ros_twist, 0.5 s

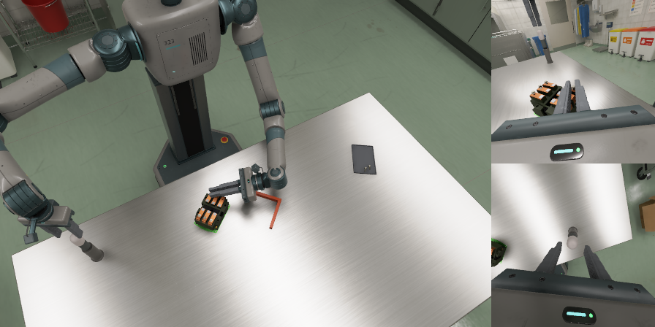R 488 -600 244, -1 1 -100, -50 -87 0, 56. L 498 -114 84, -36 -90 -25, -92 38 -2, 11. Base. Camera 1089 -296 1293, -46 25 -85, 48 88 0

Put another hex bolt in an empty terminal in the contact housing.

right_twist: {linear: {x: 0.000, y: 0.000, z: 0.000}, angular: {x: 0.00, y: 0.00, z: 0.00}}
right_gripper: {position: 0.056}
left_twist: {linear: {x: 0.001, y: 0.000, z: 0.001}, angular: {x: -0.01, y: 0.00, z: 0.00}}
left_gripper: {position: 0.026}
cmd_vel: {linear: {x: 0.000, y: 0.000}, angular: {z: 0.000}}
